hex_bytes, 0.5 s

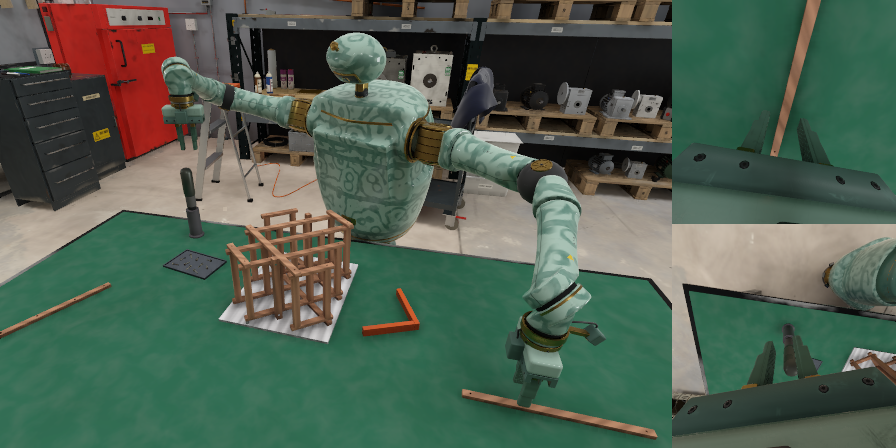R -451 356 1179, 0 100 0, 99 0 15, 25. L 346 581 478, 0 100 0, -25 0 -97, 40. Base. Camera 628, 1 47 88, 100 -2 0

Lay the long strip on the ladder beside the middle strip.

800800800800800800C4A7FE7FE82880C7FF7FCA41800800800
